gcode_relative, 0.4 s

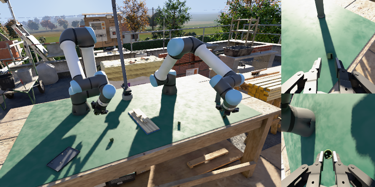R 289 -302 91, -56 -32 -76, 42 68 -60, 19. L 648 509 88, -51 49 -71, 71 70 -3, 32. Camera 1313 -318 676, -85 29 -43, 35 94 -5

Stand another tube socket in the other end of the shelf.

T1 G91 G1 X-6.6 Y85.9 Z3.7 A11.8 B5.4 C19.4 S0.0
T2 G91 G1 X3.5 Y-1.9 Z-26.9 A1.4 B-0.7 C1.1 S31.7
